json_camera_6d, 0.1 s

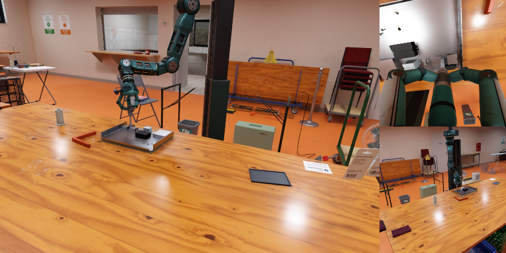R -325 -85 1290, -4 94 34, -47 -32 82, 24, tips 0 -21 135, 18 10 134, -17 10 134. Base. Camera 494, 5 -94 -34
{"arm": {"position": [-0.325, -0.085, 1.290], "rotation": [-0.883, 0.125, -0.452, -0.467, -0.319, 0.824], "gripper": 0.024, "thumb": [0.000, -0.021, 0.135], "index": [0.018, 0.010, 0.134], "middle": [-0.017, 0.010, 0.134]}, "base": [0.000, 0.000, 0.000]}

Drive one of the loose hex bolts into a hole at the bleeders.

{"arm": {"position": [-0.323, -0.087, 1.292], "rotation": [-0.883, 0.127, -0.452, -0.467, -0.319, 0.824], "gripper": 0.010, "thumb": [0.001, -0.008, 0.125], "index": [0.004, -0.007, 0.121], "middle": [-0.007, 0.006, 0.127]}, "base": [0.000, 0.000, 0.000]}
